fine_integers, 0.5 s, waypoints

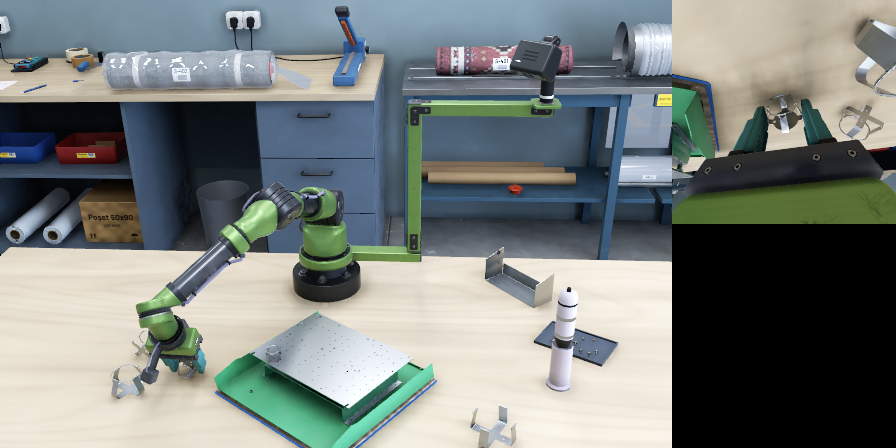R 384 -238 27, -48 2 -88, -3 -100 0, 48. Camera 1553 246 907, -90 -13 -42, -12 99 -4
38428,-23838,2676,-30326,457,7776,4751

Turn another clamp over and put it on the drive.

38416,-23739,4290,-30395,600,7610,3695
